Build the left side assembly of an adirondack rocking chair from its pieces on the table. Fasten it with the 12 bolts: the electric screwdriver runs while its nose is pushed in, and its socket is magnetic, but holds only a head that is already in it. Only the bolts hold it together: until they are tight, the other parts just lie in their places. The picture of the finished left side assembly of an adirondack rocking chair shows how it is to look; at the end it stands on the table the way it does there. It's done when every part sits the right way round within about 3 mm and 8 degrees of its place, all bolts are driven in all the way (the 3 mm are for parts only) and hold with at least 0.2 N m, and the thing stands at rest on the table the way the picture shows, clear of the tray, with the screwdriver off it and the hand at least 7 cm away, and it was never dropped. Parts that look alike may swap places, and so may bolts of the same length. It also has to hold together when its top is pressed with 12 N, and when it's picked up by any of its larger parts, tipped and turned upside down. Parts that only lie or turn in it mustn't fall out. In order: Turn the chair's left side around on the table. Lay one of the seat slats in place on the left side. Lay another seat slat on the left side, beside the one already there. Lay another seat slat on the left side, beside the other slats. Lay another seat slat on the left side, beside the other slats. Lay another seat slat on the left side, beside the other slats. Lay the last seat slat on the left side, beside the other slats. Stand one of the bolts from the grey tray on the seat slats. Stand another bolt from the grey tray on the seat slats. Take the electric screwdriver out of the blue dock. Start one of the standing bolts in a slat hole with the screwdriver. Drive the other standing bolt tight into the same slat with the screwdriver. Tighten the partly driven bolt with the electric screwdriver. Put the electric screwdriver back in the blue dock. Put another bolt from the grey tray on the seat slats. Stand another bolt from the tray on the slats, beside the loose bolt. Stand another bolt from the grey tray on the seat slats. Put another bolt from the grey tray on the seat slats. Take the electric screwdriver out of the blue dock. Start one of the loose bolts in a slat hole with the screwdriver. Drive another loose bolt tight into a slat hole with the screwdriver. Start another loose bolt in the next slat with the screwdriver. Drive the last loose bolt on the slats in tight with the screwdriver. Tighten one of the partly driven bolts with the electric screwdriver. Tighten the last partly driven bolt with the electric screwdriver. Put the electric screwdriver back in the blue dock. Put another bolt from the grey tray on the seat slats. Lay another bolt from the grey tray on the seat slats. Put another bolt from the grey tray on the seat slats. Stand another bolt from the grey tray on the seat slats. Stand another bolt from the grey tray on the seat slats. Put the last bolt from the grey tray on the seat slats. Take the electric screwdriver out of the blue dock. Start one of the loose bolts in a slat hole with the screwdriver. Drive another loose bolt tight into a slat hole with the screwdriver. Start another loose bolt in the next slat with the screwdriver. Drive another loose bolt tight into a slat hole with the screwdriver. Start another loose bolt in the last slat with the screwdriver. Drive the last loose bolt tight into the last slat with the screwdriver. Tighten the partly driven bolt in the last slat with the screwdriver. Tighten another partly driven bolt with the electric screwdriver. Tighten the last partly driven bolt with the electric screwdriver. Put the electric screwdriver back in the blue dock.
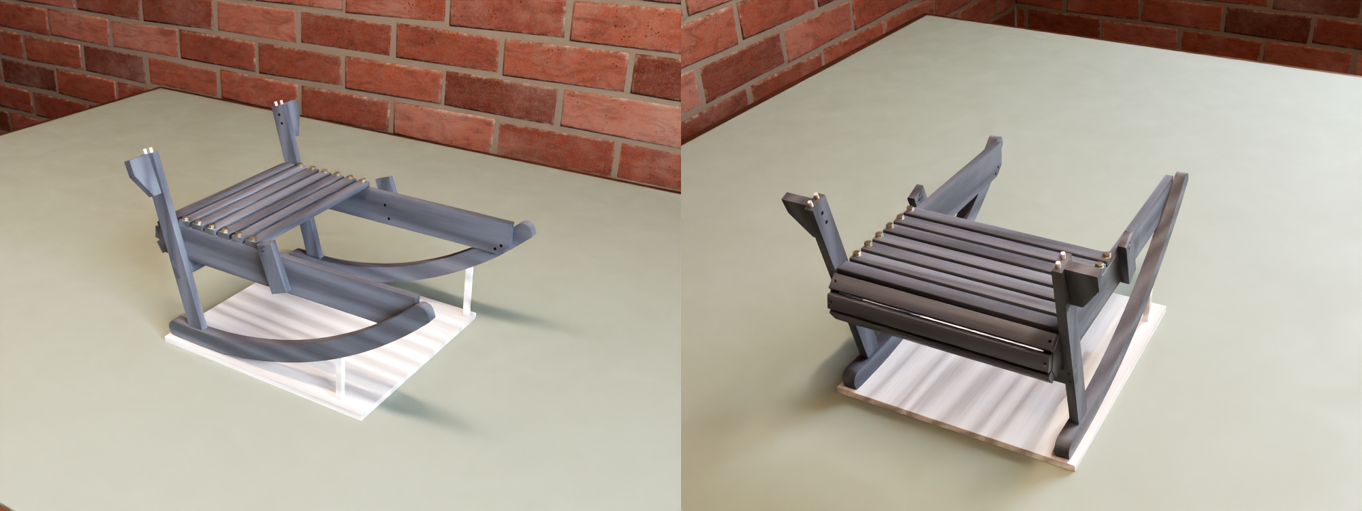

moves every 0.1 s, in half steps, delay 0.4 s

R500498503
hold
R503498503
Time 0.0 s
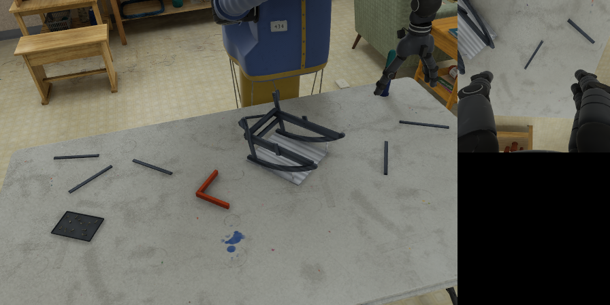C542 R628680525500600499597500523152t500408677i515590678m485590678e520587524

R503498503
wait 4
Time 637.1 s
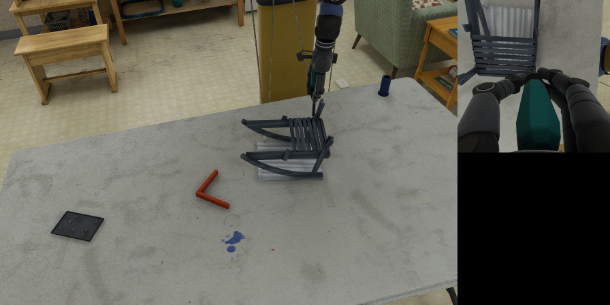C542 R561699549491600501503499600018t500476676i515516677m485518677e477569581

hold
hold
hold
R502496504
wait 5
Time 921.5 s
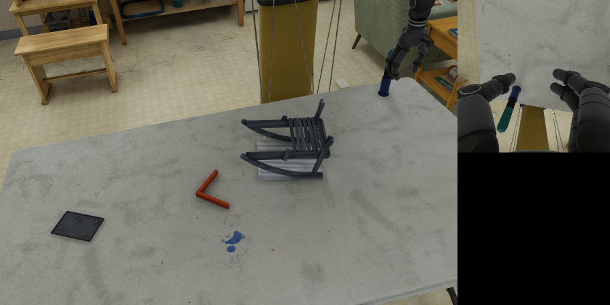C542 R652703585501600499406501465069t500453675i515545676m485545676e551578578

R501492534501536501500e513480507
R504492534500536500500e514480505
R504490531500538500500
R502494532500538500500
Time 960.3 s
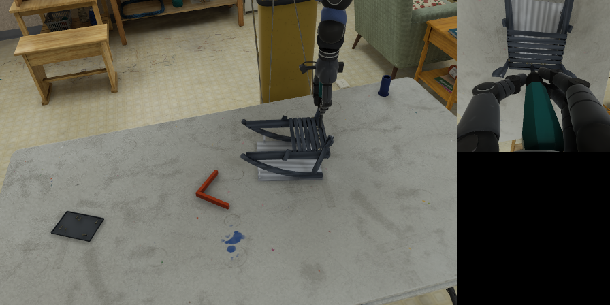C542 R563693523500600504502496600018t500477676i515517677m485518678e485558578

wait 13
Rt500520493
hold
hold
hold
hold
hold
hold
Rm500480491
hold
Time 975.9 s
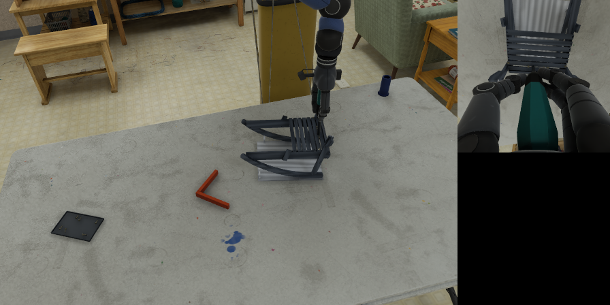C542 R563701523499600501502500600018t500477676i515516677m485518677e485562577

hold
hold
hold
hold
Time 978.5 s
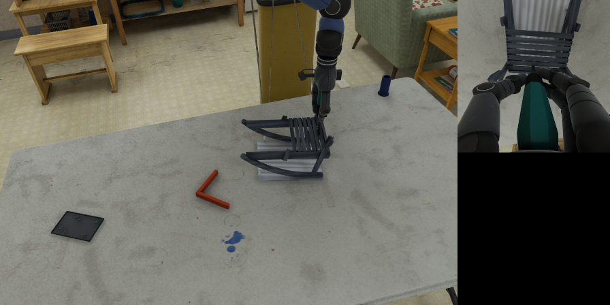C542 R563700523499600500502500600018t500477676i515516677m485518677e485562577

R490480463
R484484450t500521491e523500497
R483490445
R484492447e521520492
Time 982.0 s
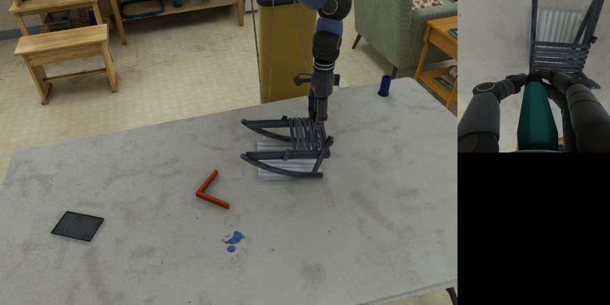C542 R557694505499600500502500600018t500477676i515516677m485518678e488563577

hold
hold
hold
hold
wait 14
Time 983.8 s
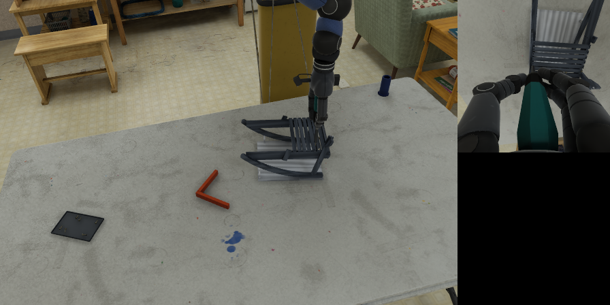C542 R557694505499600500502500600018t500477676i515516677m485518678e488563577

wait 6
R500496503t500522491
R500500503
R500508503
R500514503
R500512503
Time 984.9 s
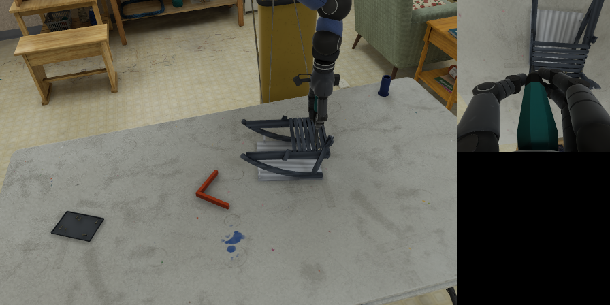C542 R557694505499600500502500600018t500477676i515516677m485518678e488563577

R502506504
R502502504
R502500504
R500498503
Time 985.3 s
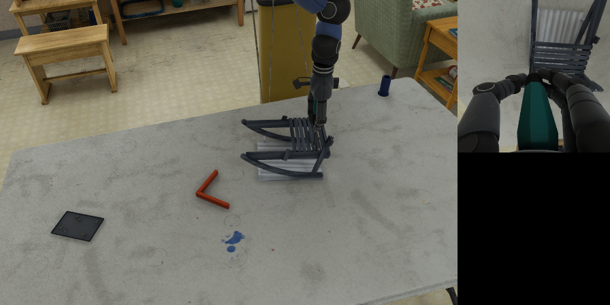C542 R556697505499600501502499600018t500477676i515516677m485518678e488565576

hold
R503496503
R503496503
hold
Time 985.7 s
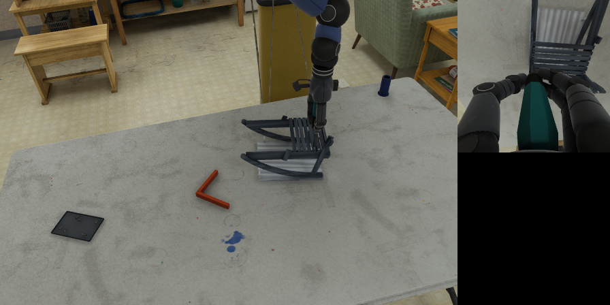C542 R556698505499600500502500600018t500477676i515516677m485518678e489566576

hold
hold
hold
hold
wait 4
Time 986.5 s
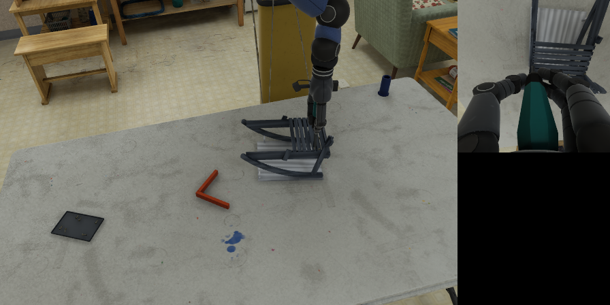C542 R556699505499600500502500600018t500477676i515516677m485518678e489566576

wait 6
R500496503
R500498503
hold
R503496503
R504496501
R503498500
R501498501
R502498504
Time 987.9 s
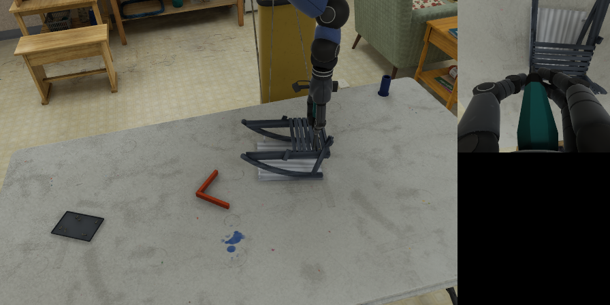C542 R556699505499600500502500600018t500477676i515516677m485518678e489567576

hold
R502496504
hold
R502496504
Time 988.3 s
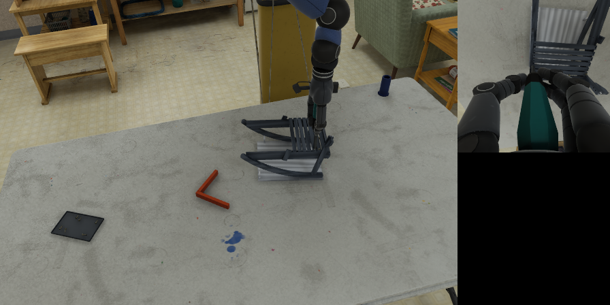C542 R556700504499600501502500600018t500477676i515516677m485518678e489567576

hold
R500496503
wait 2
R501496501
hold
R503496503
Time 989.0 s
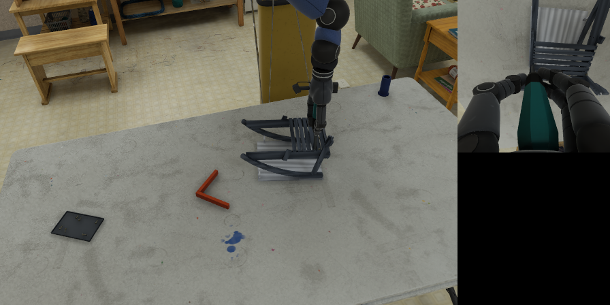C542 R556700504499600500502500600018t500477676i515516677m485518678e489567576

hold
R504498504
R502498504
R500498506
Ri500486495
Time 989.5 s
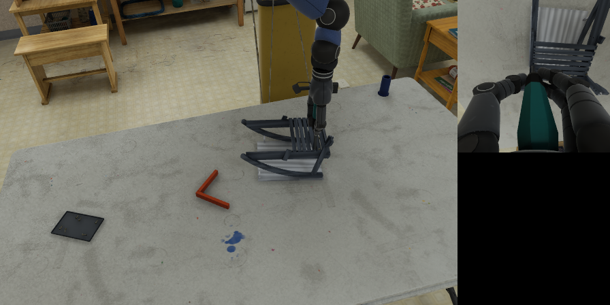C542 R556700504499600500502500600018t500477676i515516677m485518678e489567576

R500498503
hold
hold
hold
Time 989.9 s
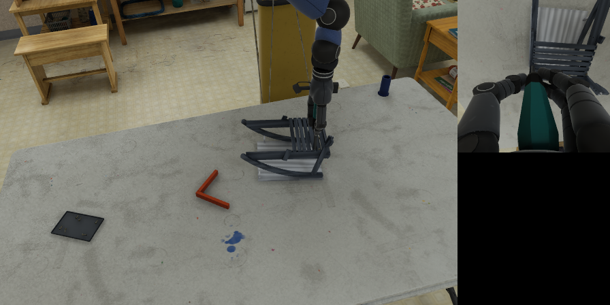C542 R557700504499600500502500600018t500477676i515516677m485518678e489567576

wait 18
Rt500522490
R501500501
R501502501
Ri500485494
R500502503
hold
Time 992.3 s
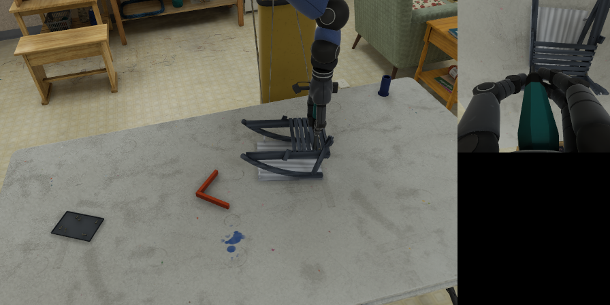C542 R556700504499600500502500600018t500477676i515516678m485518678e489567576

hold
hold
hold
hold
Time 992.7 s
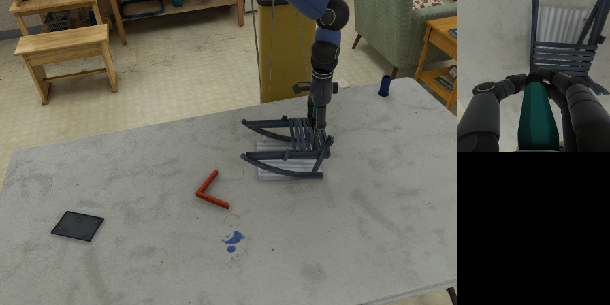C542 R556701504499600500502500600018t500477676i515516677m485518678e489568576

hold
R500502503
hold
hold
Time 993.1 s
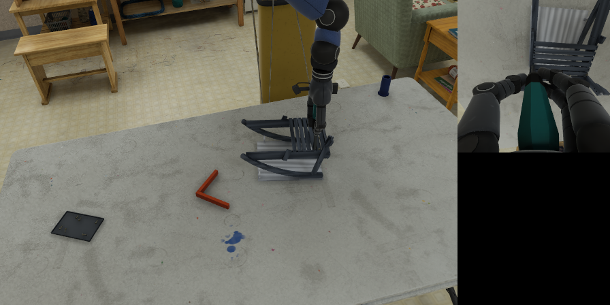C542 R556701504499600500502500600018t500477676i515516677m485518678e489568576

hold
hold
hold
hold
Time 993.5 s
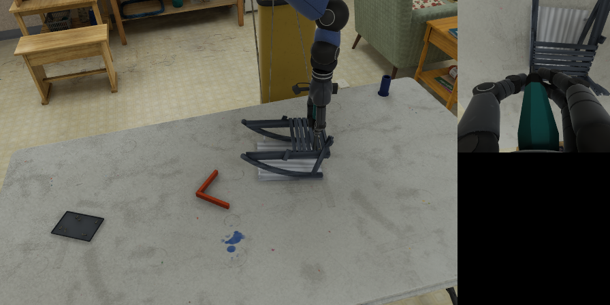C542 R556701504499600500502500600018t500477676i515516677m485518678e489568576

hold
hold
hold
hold
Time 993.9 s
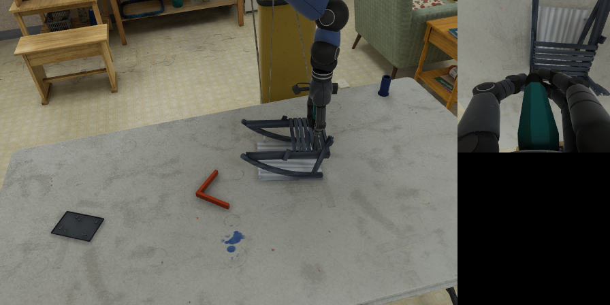C542 R556701504499600500502500600018t500477676i515516677m485518678e489568576

hold
hold
hold
hold
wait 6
